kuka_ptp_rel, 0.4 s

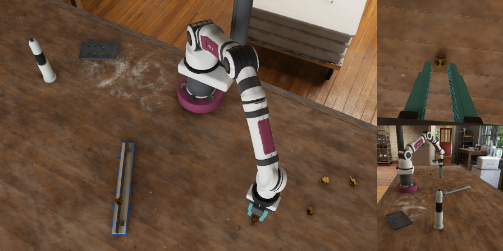R joints -47 54 76 -15 58 30, 338 361 799, 0 0 -100, -2 100 0, 25. Camera 763 382 1848, -48 -27 -84, -49 87 -1

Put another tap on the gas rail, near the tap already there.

PTP_REL {A1 0.14, A2 1.95, A3 -0.29, A4 0.60, A5 -1.99, A6 0.46}
